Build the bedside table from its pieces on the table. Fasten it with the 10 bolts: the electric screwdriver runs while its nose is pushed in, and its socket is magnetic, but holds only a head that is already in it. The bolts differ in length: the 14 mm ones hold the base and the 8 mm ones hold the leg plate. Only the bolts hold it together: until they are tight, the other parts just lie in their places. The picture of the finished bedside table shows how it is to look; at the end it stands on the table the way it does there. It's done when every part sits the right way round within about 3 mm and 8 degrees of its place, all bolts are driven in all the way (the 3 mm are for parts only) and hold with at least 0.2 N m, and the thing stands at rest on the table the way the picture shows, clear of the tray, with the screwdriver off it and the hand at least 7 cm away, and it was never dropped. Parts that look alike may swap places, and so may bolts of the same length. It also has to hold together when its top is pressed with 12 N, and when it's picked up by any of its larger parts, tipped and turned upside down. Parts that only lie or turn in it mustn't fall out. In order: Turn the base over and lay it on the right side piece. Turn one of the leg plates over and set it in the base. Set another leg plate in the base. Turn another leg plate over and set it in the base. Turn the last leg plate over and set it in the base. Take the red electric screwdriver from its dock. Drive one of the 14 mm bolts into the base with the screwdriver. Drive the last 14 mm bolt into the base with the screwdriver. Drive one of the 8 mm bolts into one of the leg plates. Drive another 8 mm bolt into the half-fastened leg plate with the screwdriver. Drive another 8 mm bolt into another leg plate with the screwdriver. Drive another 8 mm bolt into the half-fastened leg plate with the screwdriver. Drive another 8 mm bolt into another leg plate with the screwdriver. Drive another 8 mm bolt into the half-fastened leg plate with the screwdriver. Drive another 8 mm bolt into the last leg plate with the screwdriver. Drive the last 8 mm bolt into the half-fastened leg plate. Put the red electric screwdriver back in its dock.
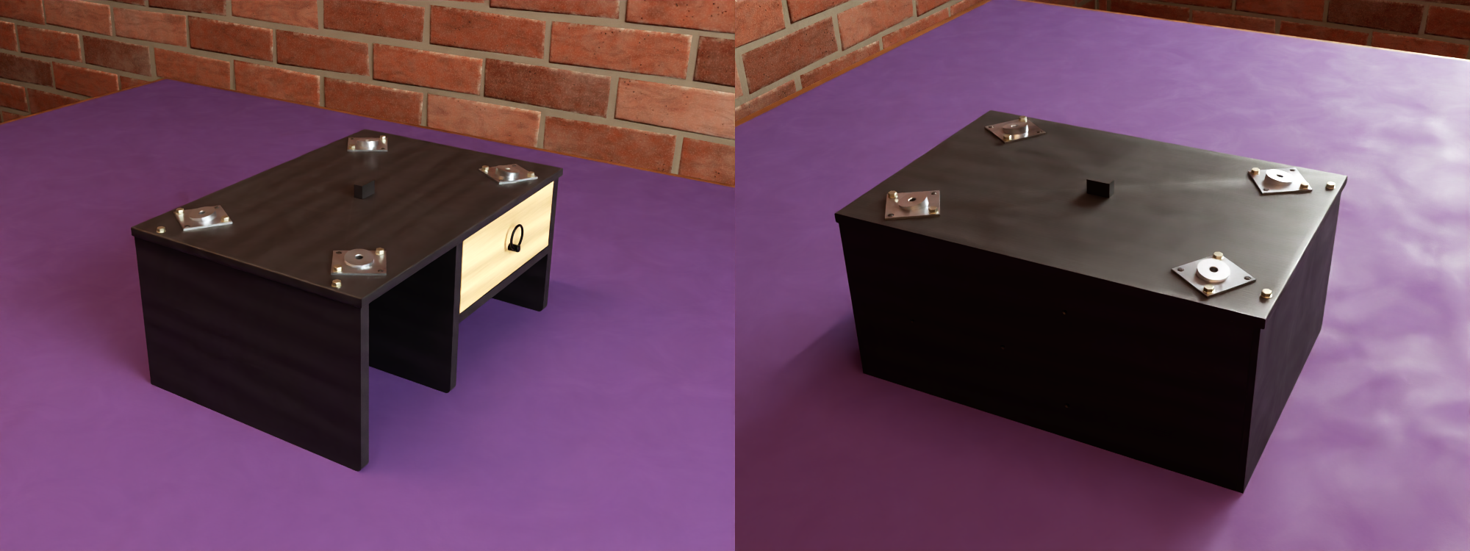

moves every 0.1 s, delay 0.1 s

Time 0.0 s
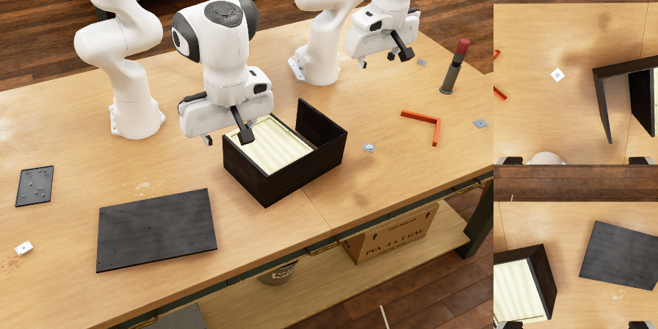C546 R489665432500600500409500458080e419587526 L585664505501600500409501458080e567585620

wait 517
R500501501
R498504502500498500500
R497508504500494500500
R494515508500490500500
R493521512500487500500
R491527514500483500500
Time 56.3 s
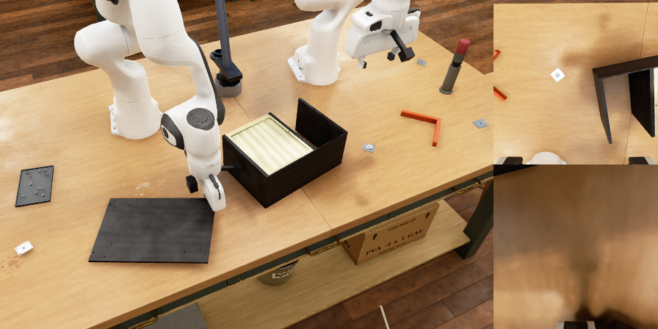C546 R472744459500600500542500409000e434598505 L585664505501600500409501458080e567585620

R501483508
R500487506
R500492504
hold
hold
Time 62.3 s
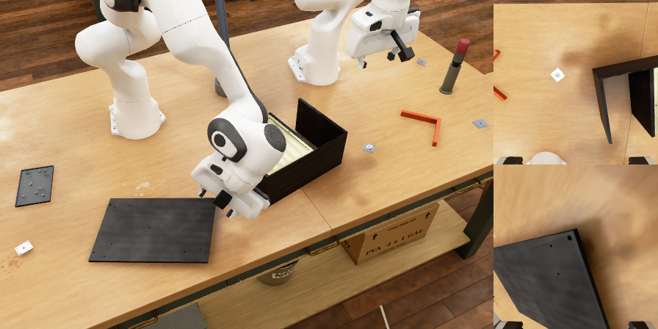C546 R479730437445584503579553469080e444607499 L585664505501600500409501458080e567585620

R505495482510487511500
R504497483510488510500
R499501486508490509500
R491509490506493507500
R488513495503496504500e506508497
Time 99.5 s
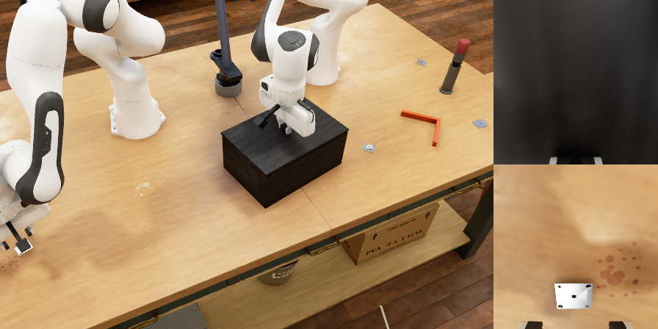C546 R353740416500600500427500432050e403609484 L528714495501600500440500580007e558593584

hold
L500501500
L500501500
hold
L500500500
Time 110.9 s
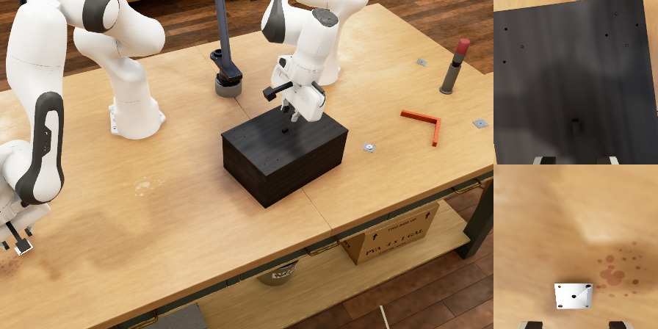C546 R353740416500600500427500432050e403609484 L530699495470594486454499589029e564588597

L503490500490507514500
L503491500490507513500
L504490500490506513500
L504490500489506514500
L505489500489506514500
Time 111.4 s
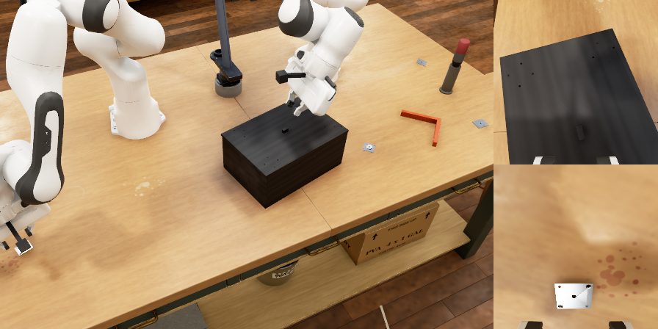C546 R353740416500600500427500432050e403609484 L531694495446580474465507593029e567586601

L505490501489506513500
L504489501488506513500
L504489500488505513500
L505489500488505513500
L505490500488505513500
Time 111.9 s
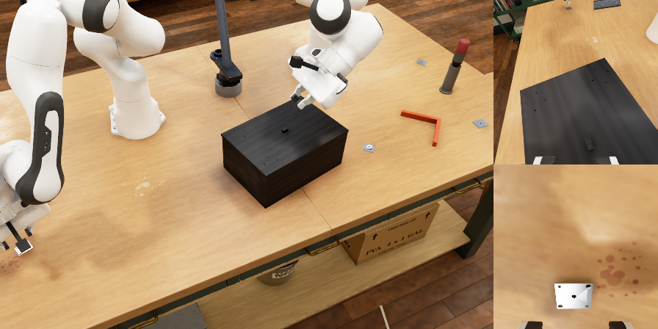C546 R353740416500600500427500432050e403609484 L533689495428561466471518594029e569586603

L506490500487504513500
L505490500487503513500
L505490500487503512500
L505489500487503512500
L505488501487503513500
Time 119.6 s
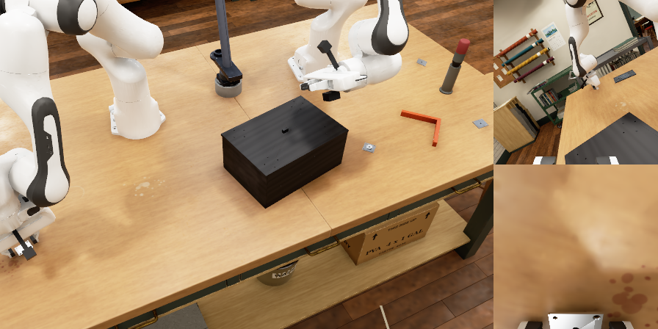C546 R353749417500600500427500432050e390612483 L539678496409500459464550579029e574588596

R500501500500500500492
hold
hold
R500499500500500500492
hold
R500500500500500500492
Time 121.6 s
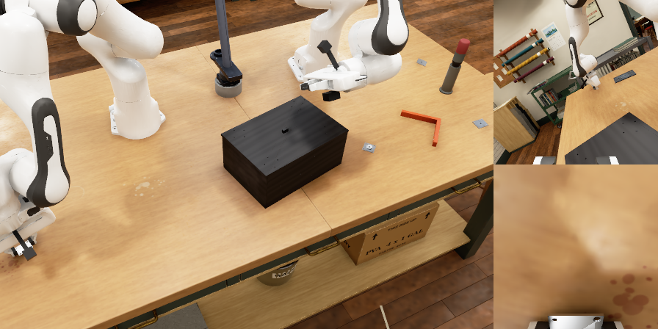C546 R353749417500600500427500432037e390612483 L539678496409500459464550579029e574588596

R504483501501500499500
R510477504502499498500
R519474509503499496500
R530476513504498493500
R539479516506498491500
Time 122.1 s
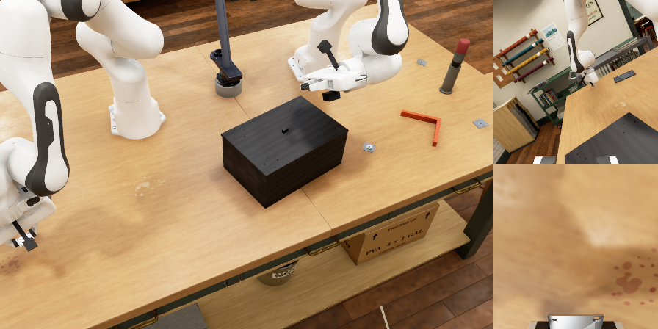C546 R357740419503600502428503431037e393606489 L539678496409500459464550579029e574588596

R546482518507497490500
R550483519507497490500
R550483519506497489500
R550481519507497489500
R549481520507497489500
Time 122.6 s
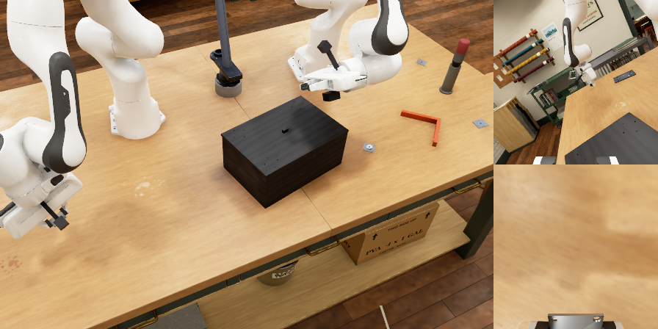C546 R383729429521597513434524429037e399595502 L539678496409500459464550579029e574588596

R548481521506497489500
R548483521506497488500
R548483520506497488500
R549484519507497488500
R550482518506497489500
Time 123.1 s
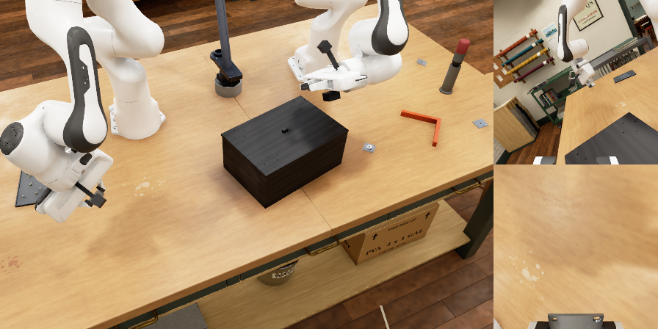C546 R408720440538589525444543429037e404590512 L539678496409500459464550579029e574588596

R551482517506498489500
R551481516506498488500
R550482517506498488500
R550482517505497488500
R548482517505498488500
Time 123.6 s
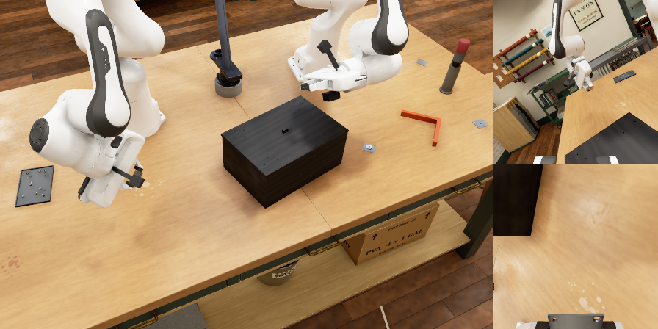C546 R434711449552578535457560433037e408588518 L539678496409500459464550579029e574588596

R548482519506498488500
R548481520505498488500
R548482523505498488500
R548482523505499488500
R548482523505499487500
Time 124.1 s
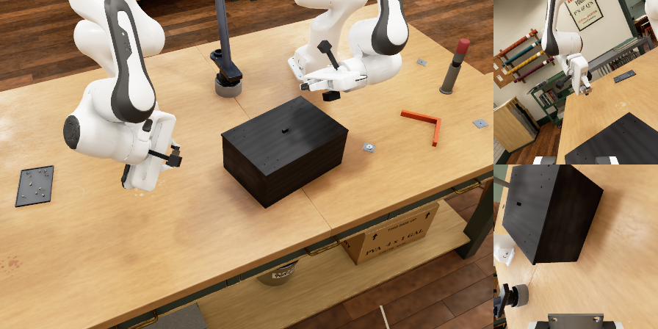C546 R456702458564564543471572437037e411587523 L539678496409500459464550579029e574588596

R547482522505498487500
R547483522505498488500
R547483521505499488500
R547482520505499488500
R547481519505500488500
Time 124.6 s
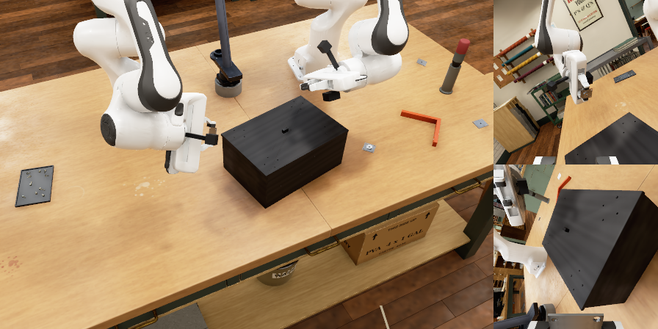C546 R482693471575544550490582443037e415586526 L539678496409500459464550579029e574588596

R549480518504499488500
R548480518504500487500
R548480519505500487500
R546481519505500488500
R546484519504500489500
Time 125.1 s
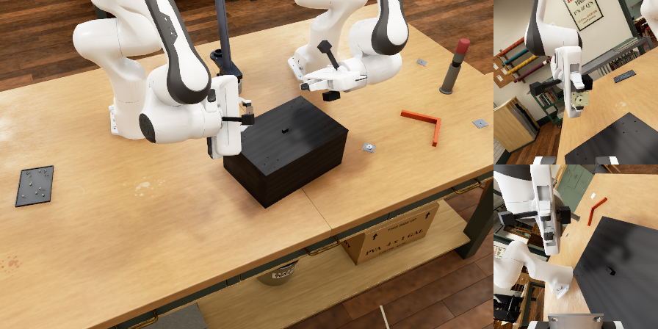C546 R505683479580525554507586449037e418587526 L539677496409500459464550579029e574588596

R542487519503500491500
R538491518503500493500
R533495516502501494500
R528498514
R521500511501501498500
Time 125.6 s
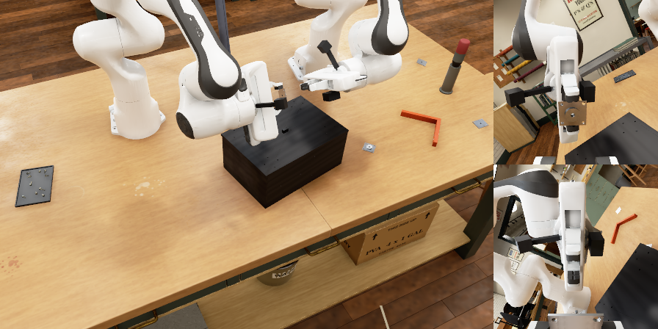C546 R527677490582509556521586454037e424589522 L539678496409500459464550579029e574588596

R513501507
R506501504
R502500502
hold
hold
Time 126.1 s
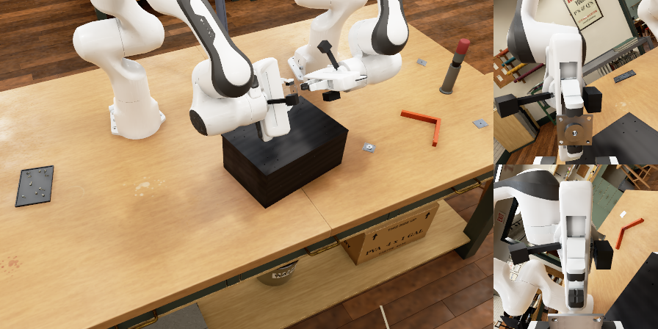C546 R531677493583508555522586455037e425589522 L539678496409500459464550579029e574588596

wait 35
L497500498
L487500492500499500500
L477500488
L477500491501499500500
L488500496
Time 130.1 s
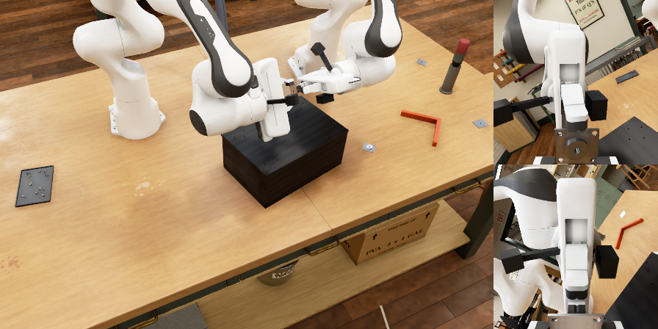C546 R531677493583508555522586455037e425589522 L532678492409500458463550578029e572588594

L497499499
R500500500
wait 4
L500500500500500500493
hold
hold
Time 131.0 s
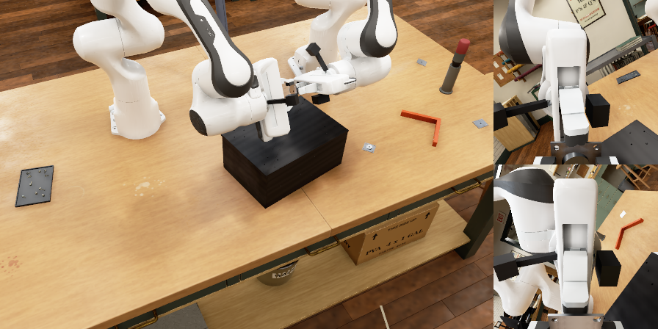C546 R531677493583508555522586455037e425589522 L531677492410500457463550578029e571588595

hold
L500500500500500500493
hold
hold
hold
L500500500500500500493
L500500500500500500504
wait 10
R500500500500500500515
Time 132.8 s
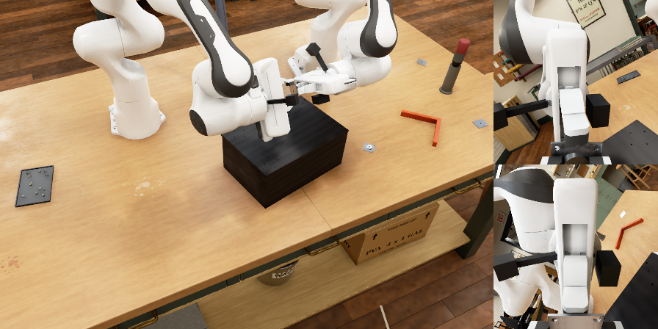C546 R531677493583508555522586455037e425589522 L531677492410500457463550578020e571588594

R500500500500500500514
hold
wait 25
R499500499 L501500500
R496500497 L504500502500500499500
R492499495 L507501504500500497500
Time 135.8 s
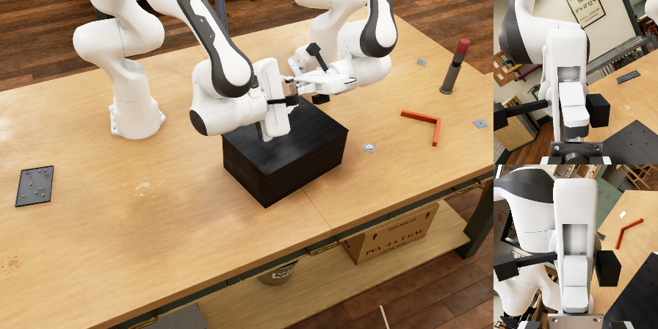C546 R531677492583508555522586455051e425589522 L531677492410500457463550578020e572588595

R485498491 L507504508502500492500
R478498487 L505507512504501488500
R470498481 L503508514505501484500
R463497479500501500492 L502509514505501482500
R456498477501502499500 L501509514505501481500
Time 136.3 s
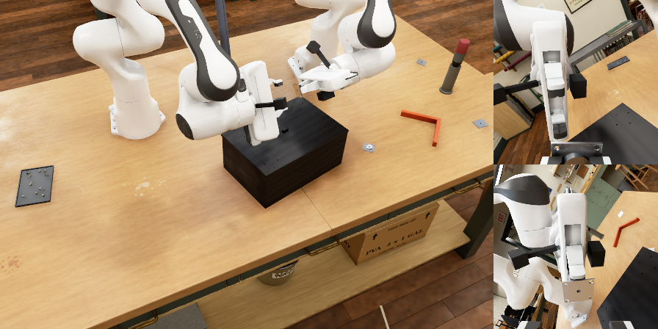C546 R520676486583508555521586454051e421588523 L534680497411519459473552581020e572586604

R452500477501502498500 L500509514506501480500
R451501476501502498492 L500508513506501480500
R451502477501503498500 L501508513506501481500
R450502477501503498495 L502509514506501481500
R450502478501503498500 L501508515506502481500
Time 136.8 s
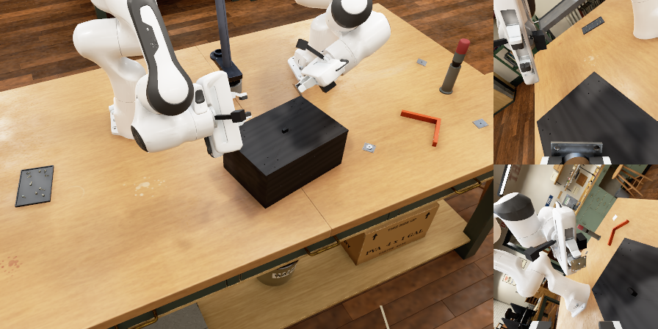C546 R498676475586505551521586455035e416587523 L535685504421549463491550586020e572585613

R449501480501502499500 L501508514506502481500
R449501481501502499500 L501509514506502481500
R449501479501503498500 L502509514506502481500
R452501479501503498500 L502510514506503481500
R458501480501502498500 L502509513506503482500
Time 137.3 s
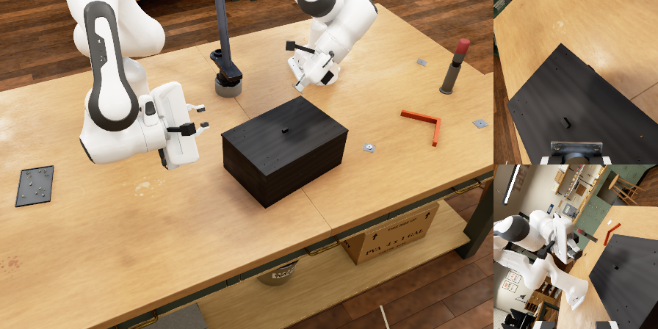C546 R469677463589502545521587454030e409588518 L536689512444578473511539592020e570585621

R466501484501501499500 L502509513506503482500
R476501489501501499500 L502509514507502482500
R486500494 L502508514507503482500
L502508514507503482500
R499500499 L503509514507504482500
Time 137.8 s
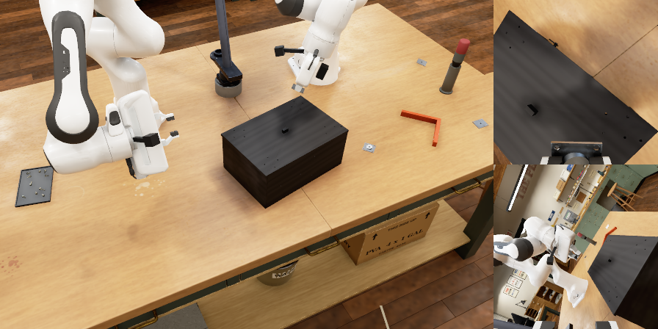C546 R456677457591500542521587455030e406589514 L538694519471595486525522594020e566585625

L503509514507503483500
L502510513507503484500
L502513511506503487500
L502516507504502490500
L501513504502501495500
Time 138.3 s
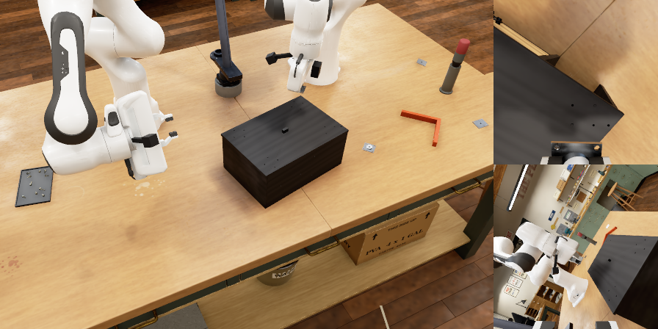C546 R456677457590500543521587455030e406590514 L539700525498600499534502594020e562585622

L499508501
L499503500
hold
hold
hold
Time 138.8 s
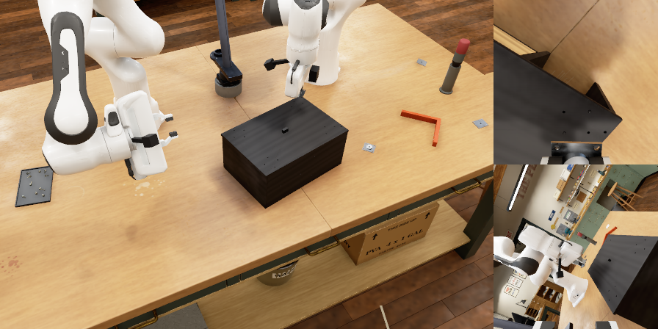C546 R456677457590500543521587455030e406590514 L539703526500600500534500594020e562585620

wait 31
L500505500
L501517499499499500500
L501528500499499501500
L500528501
L500519501498500501500
hold
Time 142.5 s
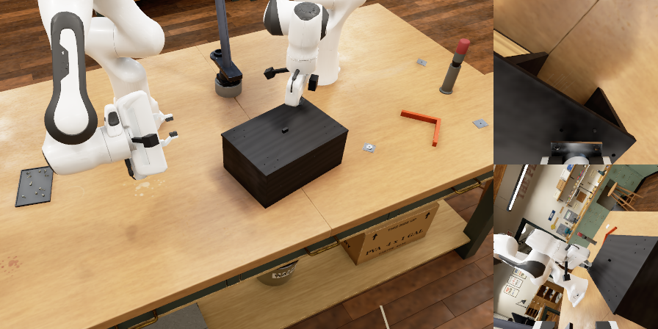C546 R456677457590500543521587455030e406590514 L539713526499600499533501594020e563585611

hold
hold
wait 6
L500501501
L500502501
hold
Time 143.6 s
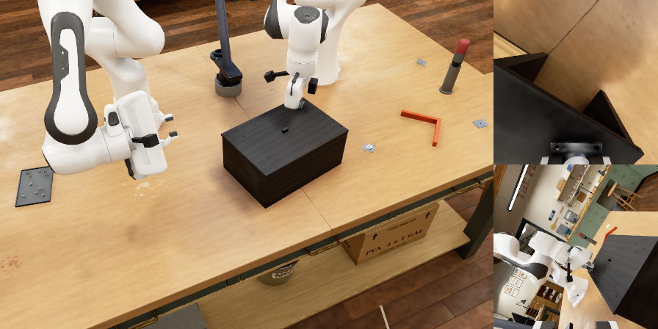C546 R456677457590500543521587455030e406590514 L539714526499600497533503594020e563585610

L500502500
hold
hold
L500500500500500500514
L500500500500500500508
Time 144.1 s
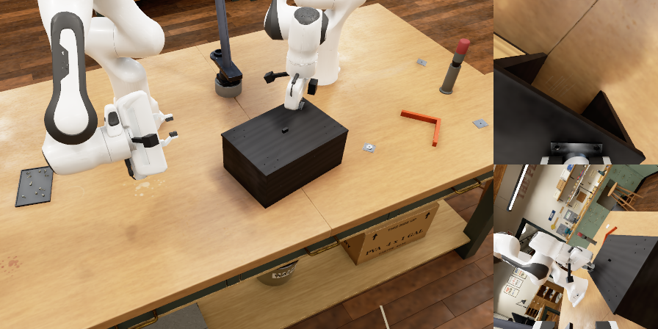C546 R456677457590500543521587455030e406590514 L539714526499600497533503594020e563585610

hold
hold
hold
hold
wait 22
L500497500
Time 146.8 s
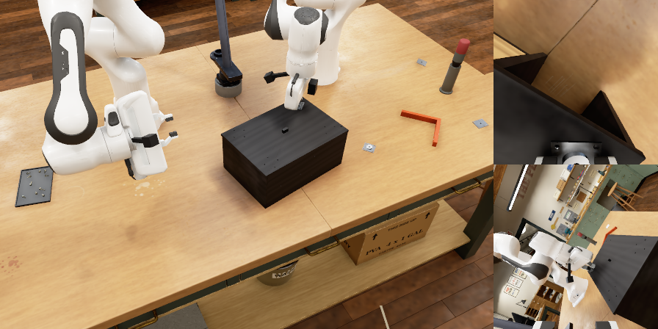C546 R456677457590500543521587455030e406590514 L539714526499600497533503594028e563585610

L501491500
L502483498
L509478496
L525480493501501500500
L540484491501502500505
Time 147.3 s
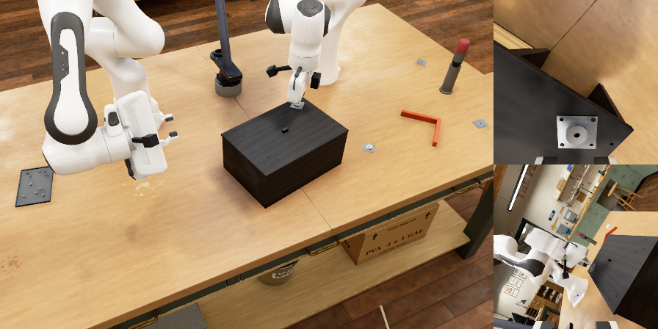C546 R456677457590500543521587455030e406590514 L542707525499600497534503594028e562585616

L549488490501503499500
L552490491501503499500
L554494491501502499497
L554500491500502500500
L552508491500502499500
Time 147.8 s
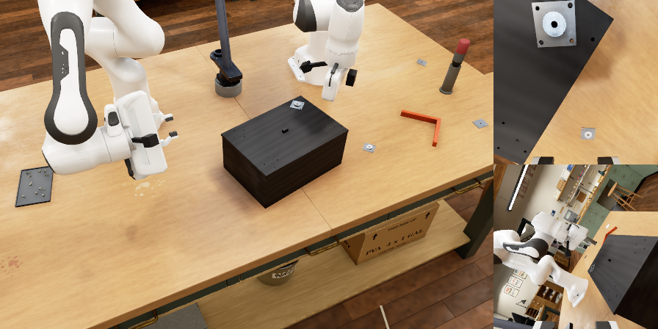C546 R456677457590500543521587455030e406590514 L568702520500600499539501592033e566585619

L549517491501502499500
L543527491501502499500
L537537492
R499500500 L530544494500501499500
L525548496500501499500
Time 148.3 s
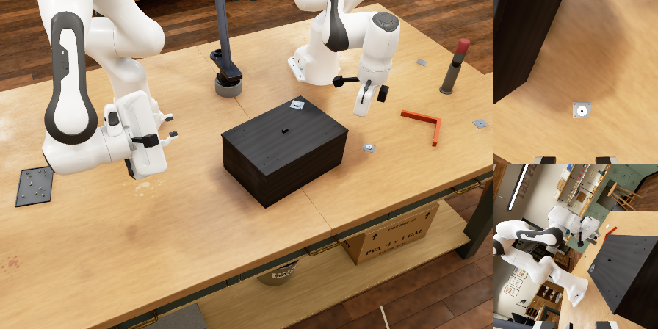C546 R456677457590500543521587455030e406590514 L590715516500600500542500591029e573586604

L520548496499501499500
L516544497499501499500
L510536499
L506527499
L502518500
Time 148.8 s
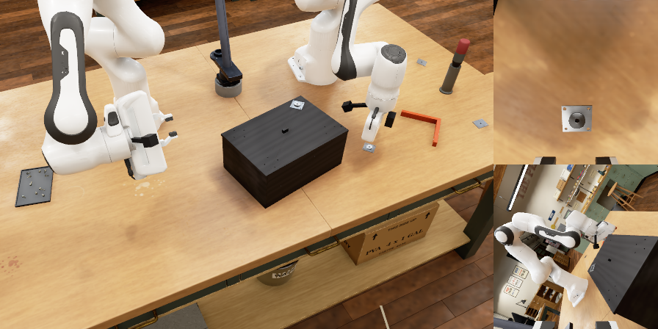C546 R456677457590500543521587455030e406590514 L599736514500600500544500590029e582594582

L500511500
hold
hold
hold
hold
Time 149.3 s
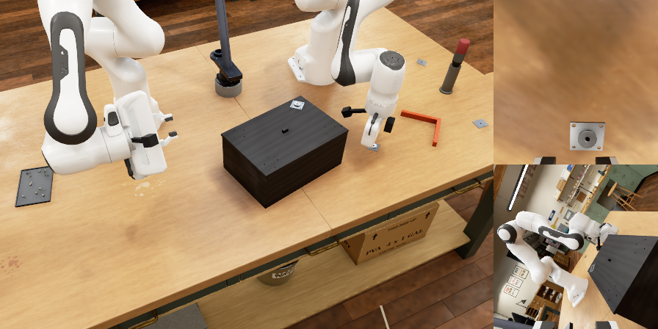C546 R456677457590500543521587455030e406590514 L599740514500600500543500590029e584597577

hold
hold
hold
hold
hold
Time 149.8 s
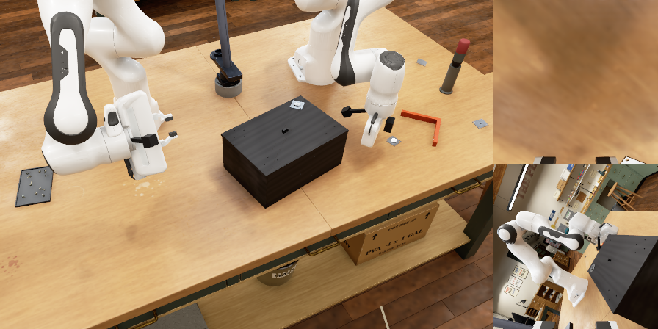C546 R456677457590500543521587455030e406590514 L599740514500600500544500590029e584597577

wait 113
L501500500
L503499502500502500500
L508498503500505500500
L515496506500509500500
L521494508500512501500
L527492511500515501500
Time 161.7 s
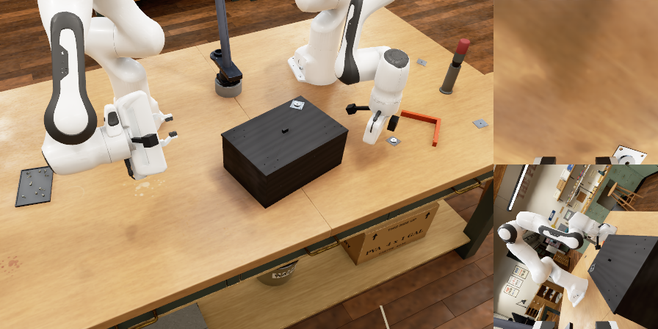C546 R456677457590500543521587455030e406590514 L605738516500600500554500584029e586596580

L530491512500518500500
L532491512500518500500
L529493510500517500500
L521503508500512500500
L511513505501507500500
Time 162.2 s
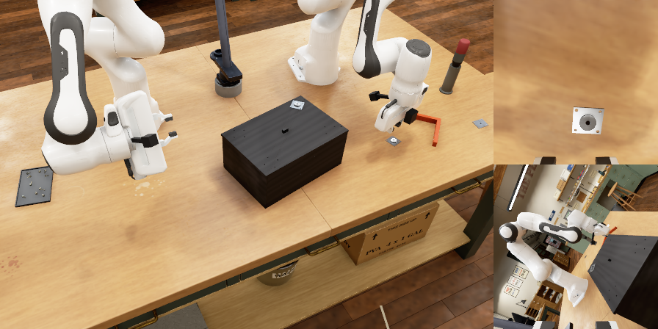C546 R455677457590500543521587455030e406590514 L620735522500600499577500564029e591594585

L505515502501503500500
L502509500
L500504499
R500500500
hold
